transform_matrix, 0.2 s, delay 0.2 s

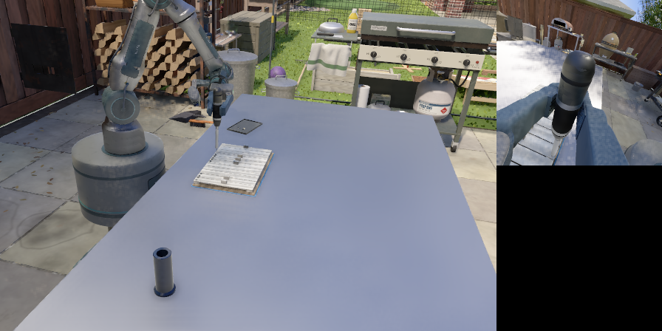R 381 0 190, 18 -95 -27, -98 -18 1, 26. Base. Camera 831 -1269 668, -21 87 -45, 97 26 4
matrix: 0.054 -0.983 0.175 0.381 -0.261 -0.183 -0.948 0.000 0.964 0.006 -0.267 0.190; gripper: 0.026
base: 0.000 0.000 0.000

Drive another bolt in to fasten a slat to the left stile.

matrix: 0.043 -0.985 0.169 0.381 -0.263 -0.174 -0.949 0.001 0.964 -0.004 -0.267 0.187; gripper: 0.000
